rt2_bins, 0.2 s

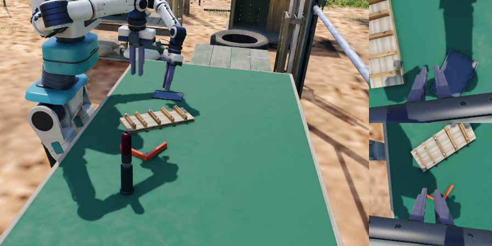R 400 -259 1047, 0 1 -100, 99 -11 0, 18. L 458 105 843, -15 -20 -97, -54 84 -9, 18. Base. Camera 729 -1654 1598, -9 88 -47, 99 13 6

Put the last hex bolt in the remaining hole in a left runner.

0 128 128 128 128 128 128 219 133 143 127 116 142 150 219 128 128 128
